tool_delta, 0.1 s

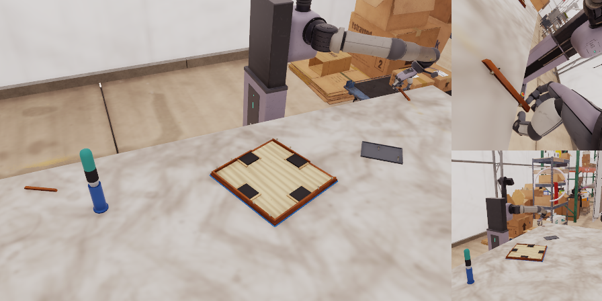R 822 922 1650, -1 100 2, -100 -1 -1, 10, tips 15 23 90, 14 56 92, 6 36 62, -8 34 55. Base. Camera 914, 0 61 79, 100 0 0

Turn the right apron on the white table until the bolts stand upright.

R500500501500500500498t500502499i500498499m500500499r500500500
